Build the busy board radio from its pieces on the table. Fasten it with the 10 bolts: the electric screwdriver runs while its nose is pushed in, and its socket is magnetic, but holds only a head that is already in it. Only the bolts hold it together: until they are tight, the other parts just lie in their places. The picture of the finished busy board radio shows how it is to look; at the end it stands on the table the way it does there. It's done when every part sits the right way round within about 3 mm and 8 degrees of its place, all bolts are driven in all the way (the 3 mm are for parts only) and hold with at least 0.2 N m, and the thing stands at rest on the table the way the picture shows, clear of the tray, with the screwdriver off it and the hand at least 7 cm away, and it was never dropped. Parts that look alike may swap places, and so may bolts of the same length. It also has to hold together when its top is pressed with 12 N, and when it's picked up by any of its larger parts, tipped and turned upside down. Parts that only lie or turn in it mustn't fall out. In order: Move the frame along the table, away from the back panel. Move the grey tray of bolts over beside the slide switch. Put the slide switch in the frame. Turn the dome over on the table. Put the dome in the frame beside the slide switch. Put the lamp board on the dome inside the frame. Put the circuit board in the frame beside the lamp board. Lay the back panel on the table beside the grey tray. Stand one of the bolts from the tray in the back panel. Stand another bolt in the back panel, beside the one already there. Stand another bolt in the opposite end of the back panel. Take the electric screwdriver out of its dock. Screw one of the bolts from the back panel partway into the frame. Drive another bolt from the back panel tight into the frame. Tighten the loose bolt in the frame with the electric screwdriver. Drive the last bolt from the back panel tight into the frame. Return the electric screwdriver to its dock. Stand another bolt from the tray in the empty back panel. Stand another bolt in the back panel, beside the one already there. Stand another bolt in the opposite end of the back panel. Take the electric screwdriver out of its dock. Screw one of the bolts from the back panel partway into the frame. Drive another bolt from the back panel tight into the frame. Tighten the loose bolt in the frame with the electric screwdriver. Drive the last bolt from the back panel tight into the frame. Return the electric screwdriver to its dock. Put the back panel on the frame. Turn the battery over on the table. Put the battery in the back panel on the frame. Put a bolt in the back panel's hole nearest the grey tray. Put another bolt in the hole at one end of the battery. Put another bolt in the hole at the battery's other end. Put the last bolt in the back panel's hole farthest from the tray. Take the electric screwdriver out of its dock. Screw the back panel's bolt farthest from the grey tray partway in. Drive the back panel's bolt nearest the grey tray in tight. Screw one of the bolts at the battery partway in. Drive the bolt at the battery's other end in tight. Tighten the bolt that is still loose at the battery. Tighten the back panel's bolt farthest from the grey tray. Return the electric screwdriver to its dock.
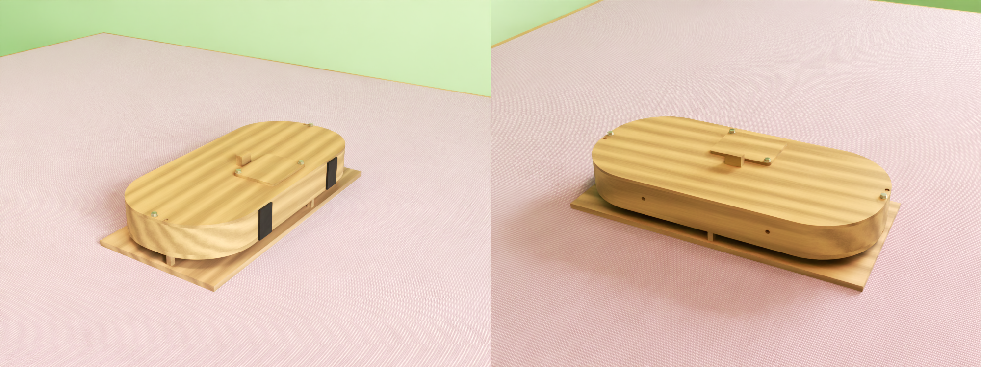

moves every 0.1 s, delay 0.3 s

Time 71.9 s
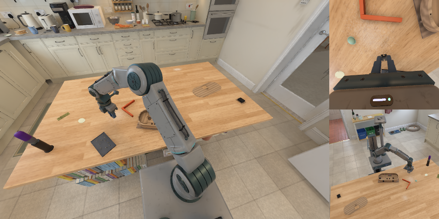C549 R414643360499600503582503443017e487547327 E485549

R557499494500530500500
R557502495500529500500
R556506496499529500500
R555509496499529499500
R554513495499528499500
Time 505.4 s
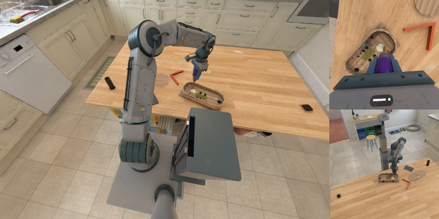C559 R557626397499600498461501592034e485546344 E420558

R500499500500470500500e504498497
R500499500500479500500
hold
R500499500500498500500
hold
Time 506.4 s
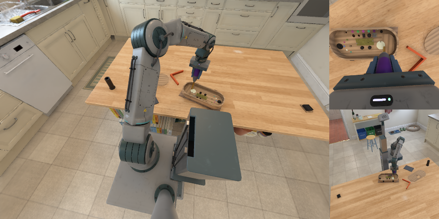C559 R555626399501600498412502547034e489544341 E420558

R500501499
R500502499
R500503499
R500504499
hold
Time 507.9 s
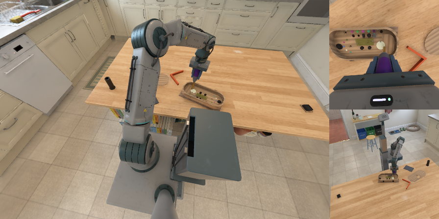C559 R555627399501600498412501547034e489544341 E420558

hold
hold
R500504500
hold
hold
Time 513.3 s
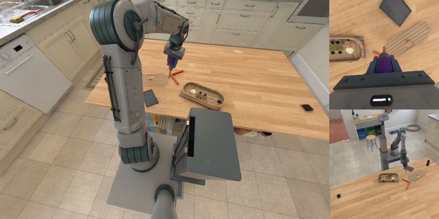C559 R508609408491599508409489541034e470529324 E420558

R446500515498498498500
R446500515498498498500
R446500515498498498500
R447501516498498498500
R447501516498498498500
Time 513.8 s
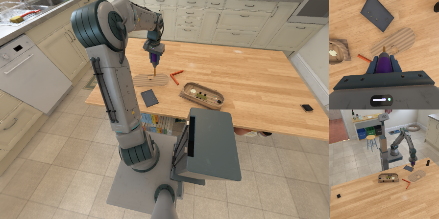C559 R480609416494600504408493538034e458532327 E420558

R448503516498498498500
R449505515498497498500
R450507515
R451509514499498499500
R464516511499498499500
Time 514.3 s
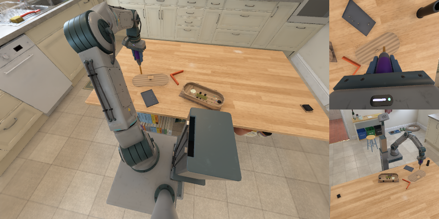C559 R455610424498600501406498535034e449538332 E420558

R478523507
R492521504
R498514501500500500500
R500507500
hold
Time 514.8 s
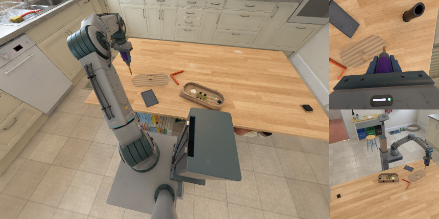C559 R435618430501600498405501532034e440549339 E420558

hold
hold
hold
hold
hold
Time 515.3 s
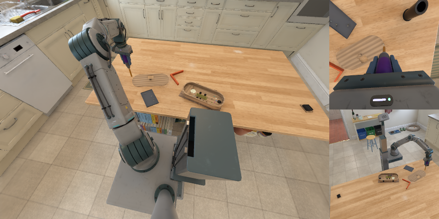C559 R434622430501600498405501532034e439550340 E420558

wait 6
R500501498
R500507496
R500512495
R500515495
R500513496
R501509498
R501505499
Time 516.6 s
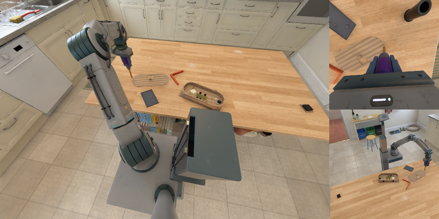C559 R434626429501600498405501531034e439550339 E420558

hold
hold
R500500500
hold
hold
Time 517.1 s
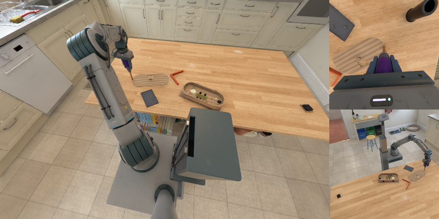C559 R434630428500600498405501531034e438550339 E420558

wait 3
R500500500500499500500
R500500500500491500500
R500499501500482500500
R500499500500474500500
R499499500500469500500e503499501
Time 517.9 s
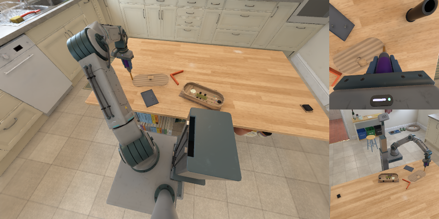C559 R434630428501600498405501531034e438550339 E420558

R500499499500466500500
R500499499500466500500
R501500499500466500500
R501500499500466500500
R501500500500466500500
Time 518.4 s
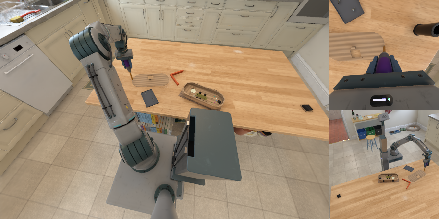C559 R431630429502600499402501479034e441549340 E420558

R500500501500469500500
R500500501500489500500
R500499500500512500500
R500499499499526500500
R500500500499529500500
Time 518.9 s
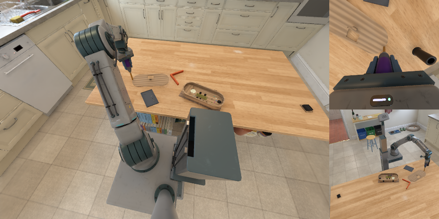C559 R429630428502600500429502430034e445548341 E420558

R499500500500531500500
R499500500500533500500
R499499500500532499500
R499499500500530500500
R500500500500526500500
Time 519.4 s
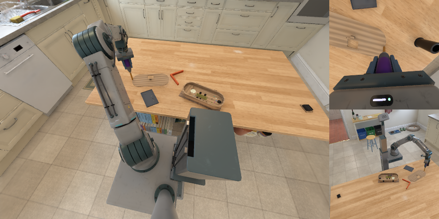C559 R431630429501600499405501470034e441550340 E420558

R500500499500521500500
R500500500500513500500
hold
hold
hold
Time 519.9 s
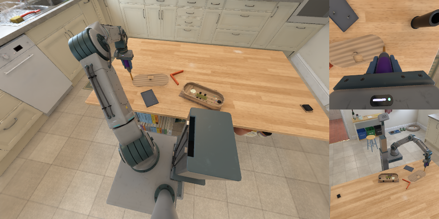C559 R433630429501600498401502516034e439551340 E420558

hold
hold
hold
hold
R500498499
R500497499
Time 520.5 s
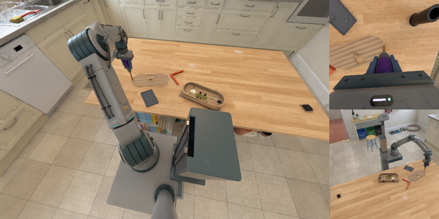C559 R433630429501600498402501518034e438551340 E420558

R500495500
R500494500
R500493500
R500493499
R500491500
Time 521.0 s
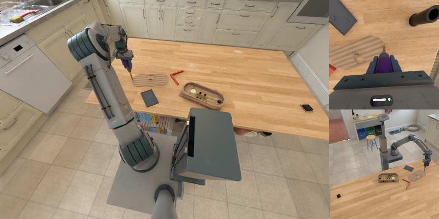C559 R433629429501600498402501518034e439551340 E420558

R500490500
R500487500
R500485500
R503478499
R508469497
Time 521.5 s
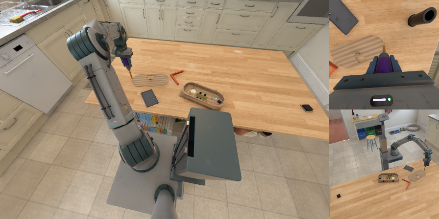C559 R433625429501600498402501518034e439549339 E420558

R521468493
R536476488
R547486483
R551491481
R552493480
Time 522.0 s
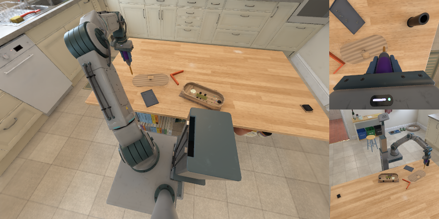C559 R441612426501600498402501518034e444543335 E420558

R553494479
R552495479
R552496478
R553498479
R553499480
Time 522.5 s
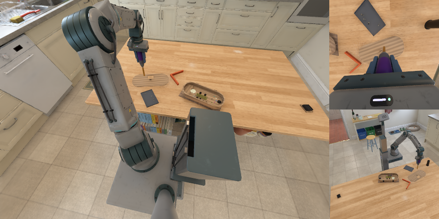C559 R465609417501600498402501518034e453535328 E420558

R552499481
R552499480
R553499479
R553498479
R553498480
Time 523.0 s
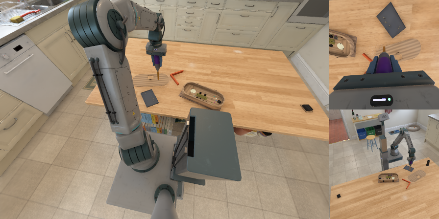C559 R495609406501600498402501518034e465528322 E420558

R553498480
R552500480
R551502480
R551504480
R553505480
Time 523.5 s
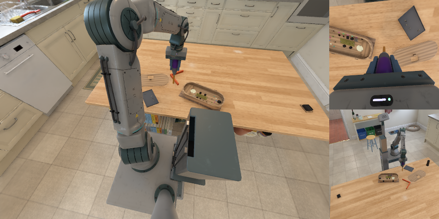C559 R522609396501600498402501518034e475527321 E420558

R552505480
R549505480
R541507483
R532511488
R519512494
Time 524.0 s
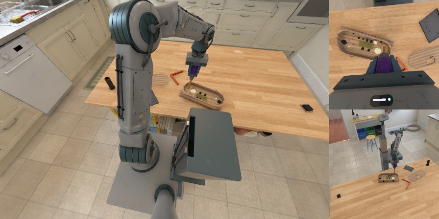C559 R549612385501600498402501518034e486530324 E420558

R508512497
R501508499
hold
hold
hold
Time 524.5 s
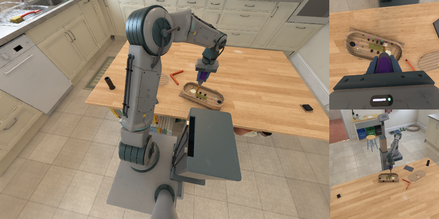C559 R558617382501600498402501518034e491533326 E420558

hold
hold
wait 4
R500501499
R499505498
R498509496
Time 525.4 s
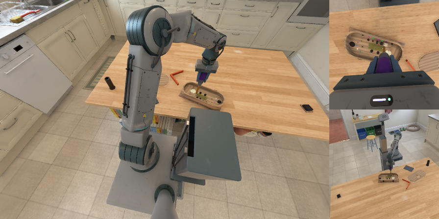C559 R558618382501600498402502518034e491533327 E420558

R498511496
R499511497
R500508499
R500504499
R500502499
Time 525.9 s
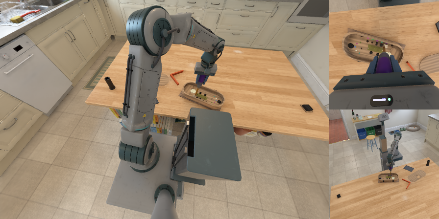C559 R557622381501600498402501518034e491533327 E420558

R500502499
R500502500
R500501500
hold
hold
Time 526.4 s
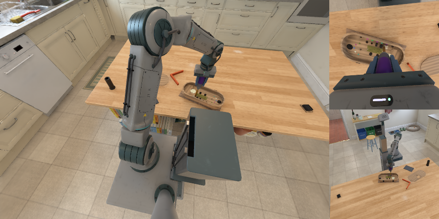C559 R557625380501600498402501518034e491534328 E420558

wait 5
R500499500
R500500500
R500501500
R500502500
R500502500
R500501500
R500501500
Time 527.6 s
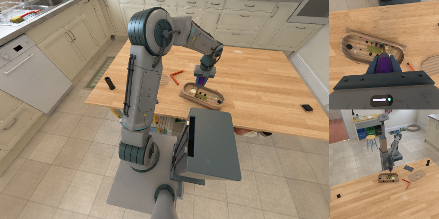C559 R557625381501600498402502518034e492534328 E420558

R500502500
R500504500
hold
R499504500
hold
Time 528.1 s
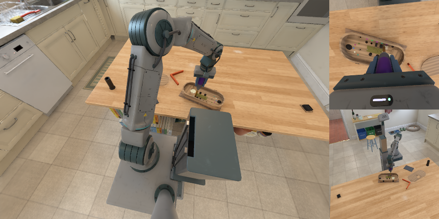C559 R558626381501600498402501518034e492534329 E420558

R500503500
hold
hold
R500503500
hold
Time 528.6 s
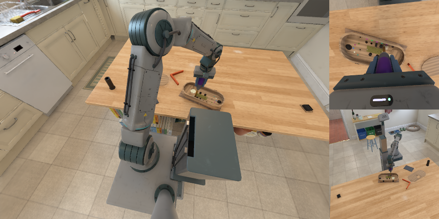C559 R558627381501600498402501518034e492535329 E420558

hold
R500503500
hold
hold
R500504500
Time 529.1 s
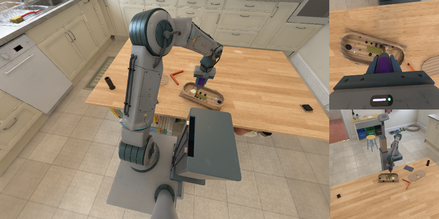C559 R558627381501600498402501518034e492535329 E420558

hold
hold
R499503500
hold
hold
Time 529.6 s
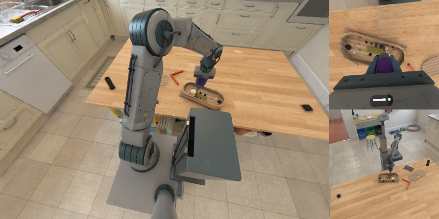C559 R558627381501600498402501518034e492535329 E420558

hold
hold
R500503500
hold
hold
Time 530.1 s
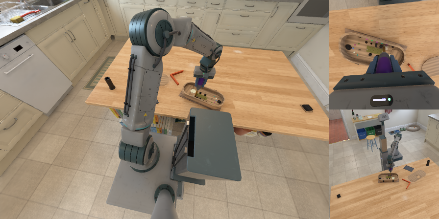C559 R558627381501600498402502518034e492535329 E420558

hold
hold
R499503500
hold
R500504500
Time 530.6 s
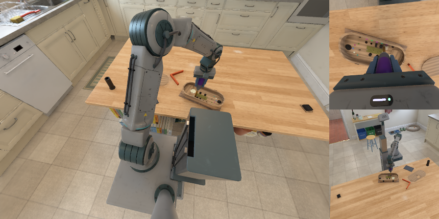C559 R558627381501600498402501518034e492535329 E420558

hold
hold
hold
hold
hold
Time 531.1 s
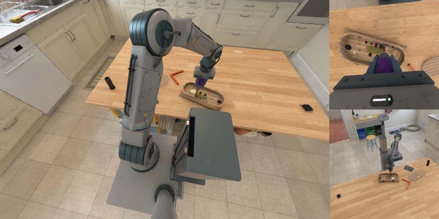C559 R558627381501600498402501518034e492535329 E420558

hold
R499503500
hold
hold
hold
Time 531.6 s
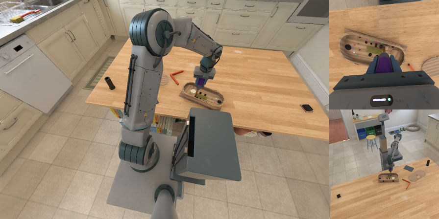C559 R558628381501600498402501518034e492535329 E420558

hold
hold
hold
hold
hold
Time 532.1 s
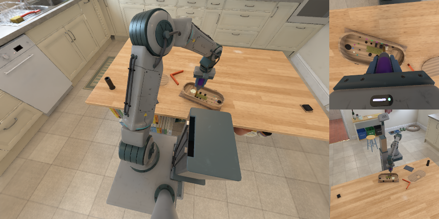C559 R558628381501600498402501518034e492535329 E420558

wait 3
R500501500
R500500500
R501499503497500502500
R503499507493500503500
R505500510490500505500
R506500511489500506500
R507501511490500507500
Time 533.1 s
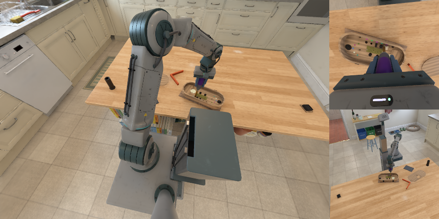C559 R558627381500600497402501518034e493535330 E420558

R506501510490500506500
R504500507494500503500
R502498504
R501493501502500499500
R501490501
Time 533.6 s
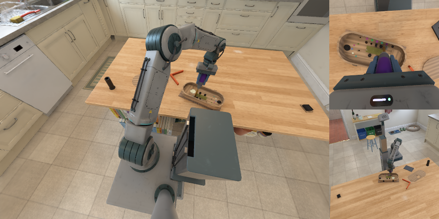C559 R561629387488596476402493519034e501550342 E420558

R501491500501500499500
hold
hold
hold
hold
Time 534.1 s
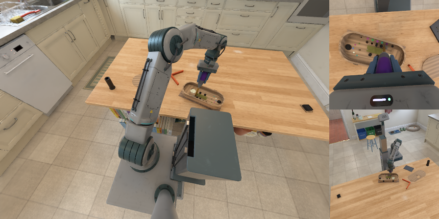C559 R562626388489597477402493519034e501549341 E420558

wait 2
R500496500
R500490500
R498480500
R493469501
R482465505501500500500
R468469510502500499500e475484493
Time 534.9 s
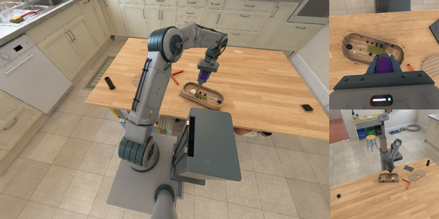C559 R561623388489597477402493519034e501548340 E420558

R456477514
R450481517501500499500
R448484516502500499500
R447487514502500499500
R446489512502500499500
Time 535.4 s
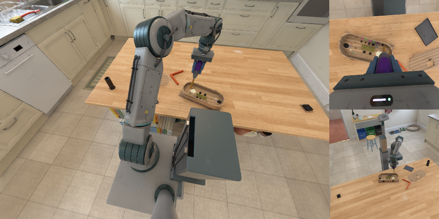C559 R545609393490597479402494518034e489540336 E420558

R446490511502499499500
R446491509
R445493507502500499500
R445496505502500499500
R446497504502500499500
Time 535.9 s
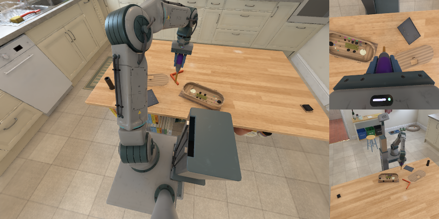C559 R517603399493598483402496517034e475533329 E420558

R446498503502500499500
R445499503
R444498502502500499500
R444498504502500499500
R443498504502500499500
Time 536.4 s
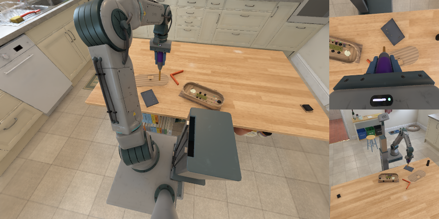C559 R489602401495599486402497518034e464528321 E420558

R443499503502500500500
R444499503502500500500
R445499503502500499500
R446500504502499499500
R446500504502499499500
